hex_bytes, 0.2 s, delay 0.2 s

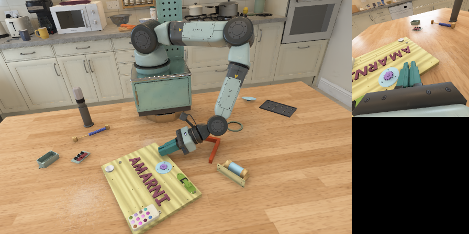R -85 539 609, -92 39 -12, -12 1 99, 6. Camera 575, -4 54 84, 100 7 0

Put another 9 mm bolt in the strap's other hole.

8187607A37E463AA44FF2
